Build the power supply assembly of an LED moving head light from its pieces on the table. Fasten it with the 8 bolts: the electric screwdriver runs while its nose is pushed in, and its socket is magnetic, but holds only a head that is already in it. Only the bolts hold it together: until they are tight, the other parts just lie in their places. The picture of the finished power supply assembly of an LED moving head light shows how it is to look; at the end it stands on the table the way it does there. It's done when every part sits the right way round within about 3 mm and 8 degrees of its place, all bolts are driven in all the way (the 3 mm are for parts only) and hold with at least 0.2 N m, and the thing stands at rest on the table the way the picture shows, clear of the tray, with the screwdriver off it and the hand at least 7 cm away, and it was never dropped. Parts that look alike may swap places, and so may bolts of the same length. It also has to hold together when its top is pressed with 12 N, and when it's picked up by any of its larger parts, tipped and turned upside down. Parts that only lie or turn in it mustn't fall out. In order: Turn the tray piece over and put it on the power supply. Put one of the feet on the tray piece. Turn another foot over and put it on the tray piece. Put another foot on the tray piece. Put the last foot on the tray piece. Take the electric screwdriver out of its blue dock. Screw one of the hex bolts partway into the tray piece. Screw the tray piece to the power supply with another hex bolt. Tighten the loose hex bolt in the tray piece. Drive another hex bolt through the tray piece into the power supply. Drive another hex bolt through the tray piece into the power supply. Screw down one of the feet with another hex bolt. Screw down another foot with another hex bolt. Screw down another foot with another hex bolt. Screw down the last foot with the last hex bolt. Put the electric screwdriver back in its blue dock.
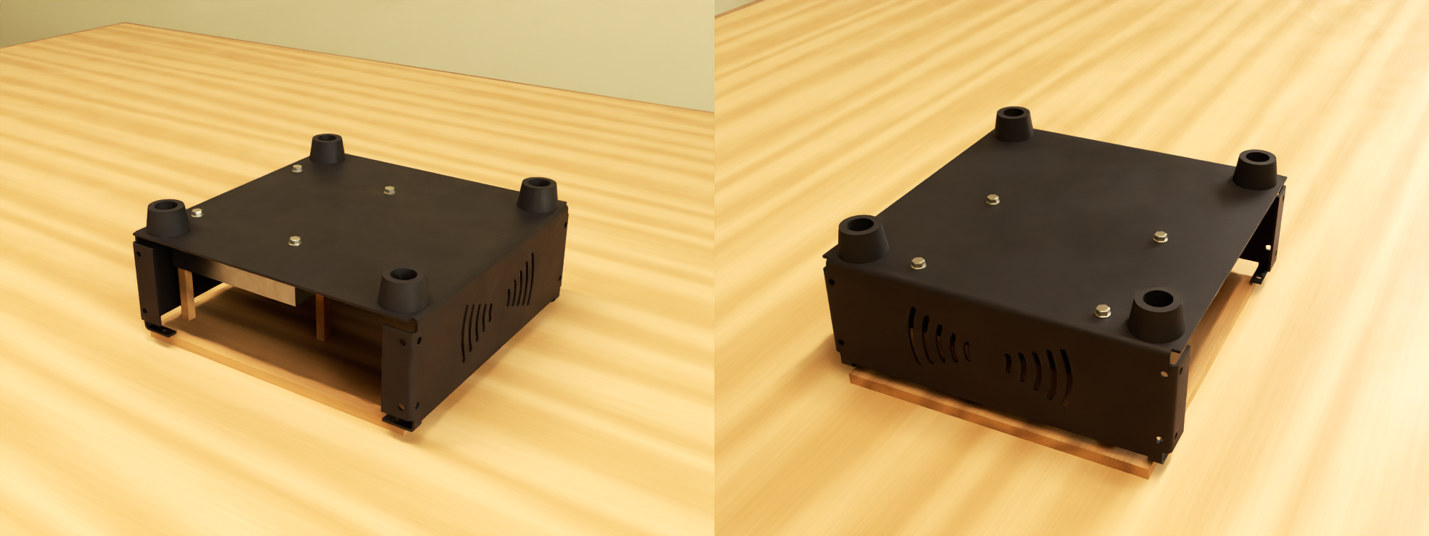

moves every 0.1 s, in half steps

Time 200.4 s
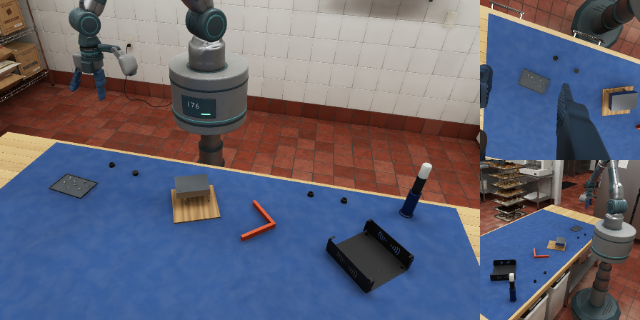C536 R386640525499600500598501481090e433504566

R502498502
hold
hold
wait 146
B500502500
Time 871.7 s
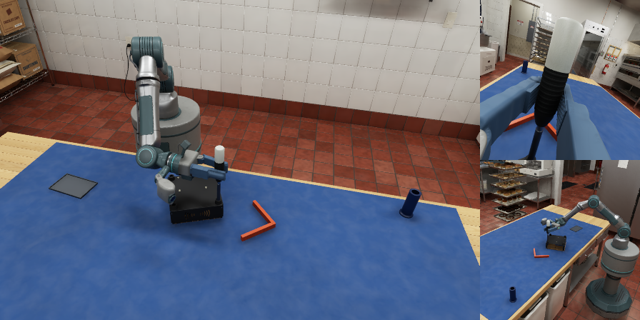C536 R500667459596501472472500404026e426604547

R500496504
hold
R497496506
hold
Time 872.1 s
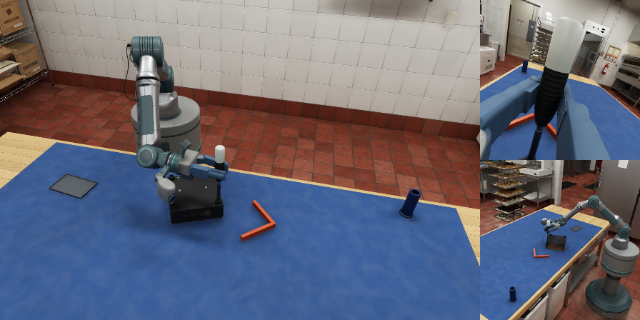C536 R500667459596501472472499404026e426603547

R496496504
hold
R496498500
R498496500
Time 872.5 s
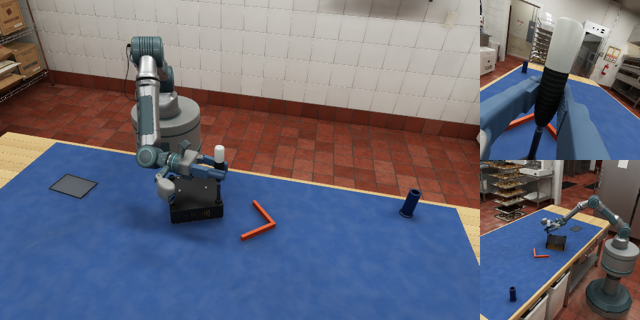C536 R500667459596501472472500404026e426604547

hold
R500496502
hold
hold
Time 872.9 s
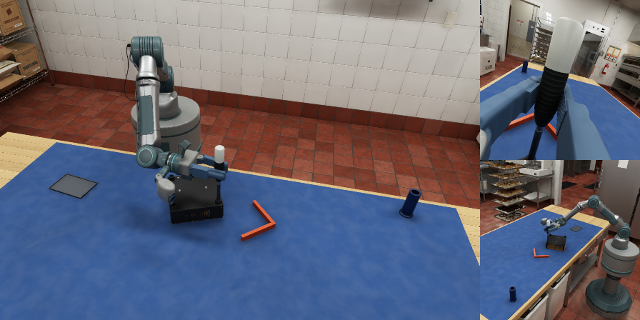C536 R500667459596501472472500404026e426604547

hold
hold
hold
hold
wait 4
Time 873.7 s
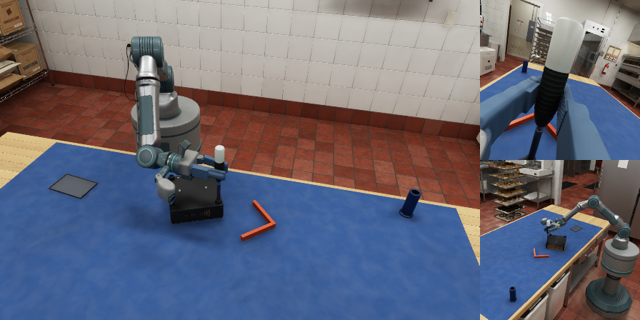C536 R500667459596501472472500404026e426604547

R498498502
R498500502
R498502502
R500506502
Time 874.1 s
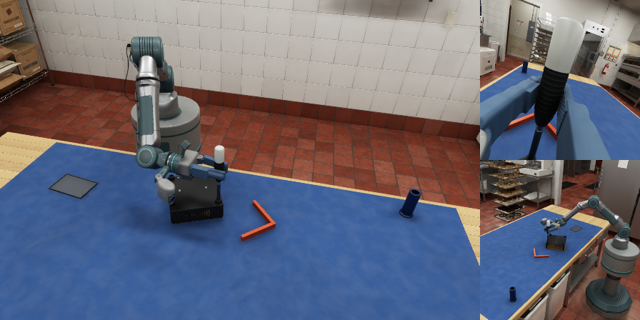C536 R500668459596501472472500404026e426604547

R500506502
R500504502
hold
R498504502
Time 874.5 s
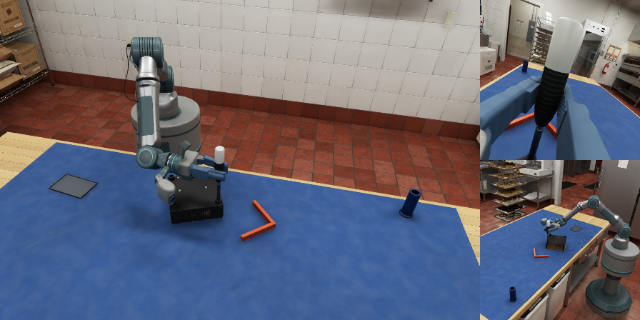C536 R500668459596501472472500404026e426604547

hold
hold
hold
hold
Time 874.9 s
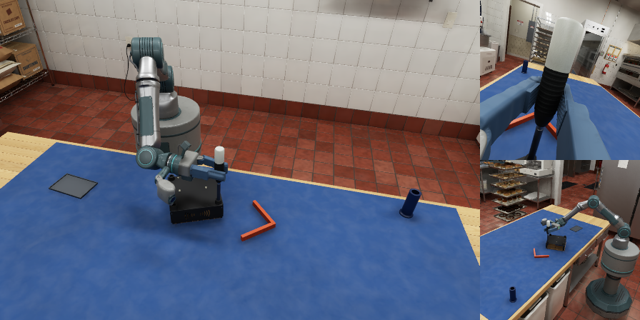C536 R500668459596501472472500404026e426604547

hold
R498504504
hold
hold
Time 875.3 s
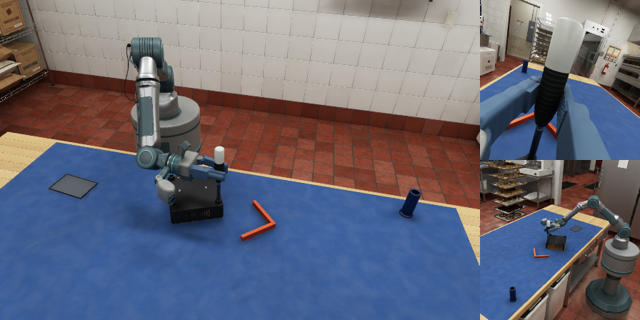C536 R500668459596501472472500404026e426604546

hold
hold
hold
hold
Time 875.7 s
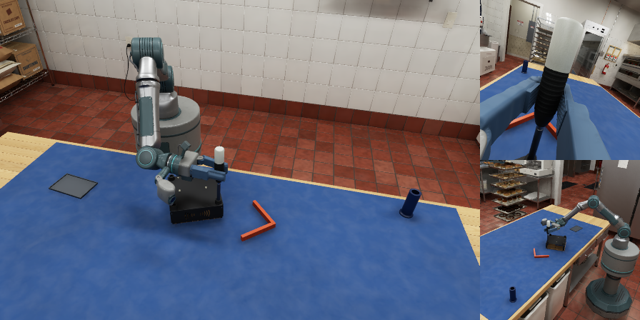C536 R500668459596501472472500404026e426604546

hold
hold
hold
hold
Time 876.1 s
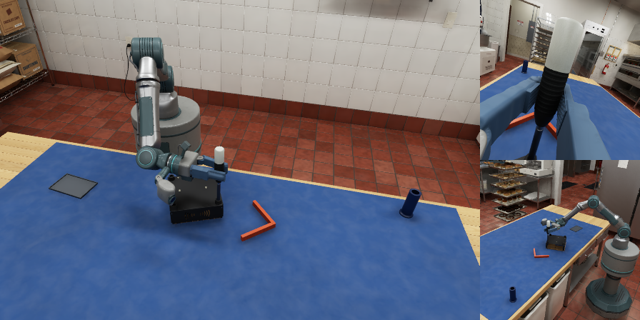C536 R500668459596501472472500404026e426604546

hold
hold
R500504502
hold
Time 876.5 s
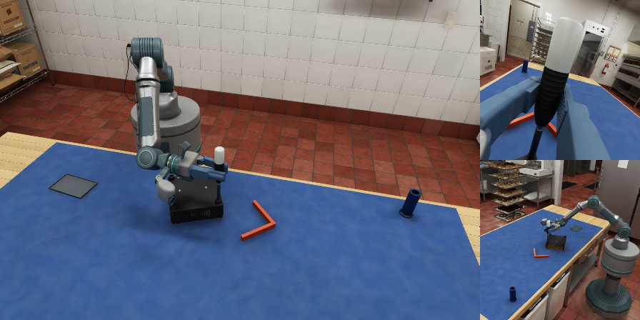C536 R500669459596501472472500404026e426604546

R498504502
hold
hold
hold
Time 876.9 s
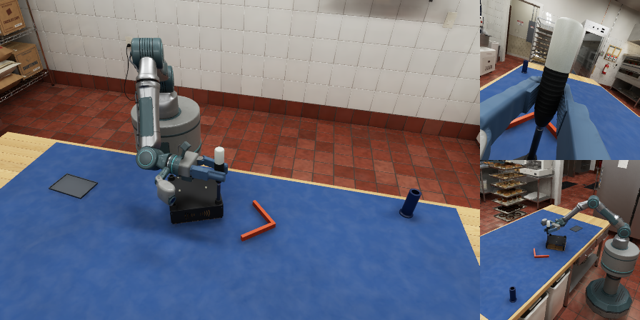C536 R500669459596501472472500404026e426605546

hold
hold
R500504504
hold
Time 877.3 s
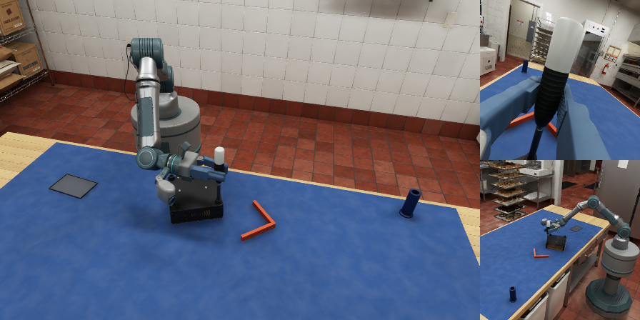C536 R500669459596501472472500404026e426605546

hold
hold
hold
R498502502
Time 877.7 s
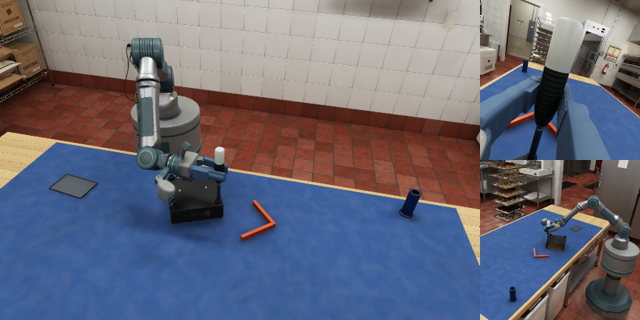C536 R500669459596501472472500404026e426605546

R498504502
hold
hold
R500504502
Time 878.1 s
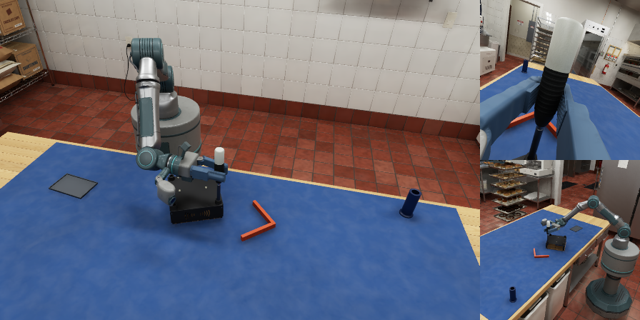C536 R500669459596501472472500404026e426605546

hold
hold
hold
hold
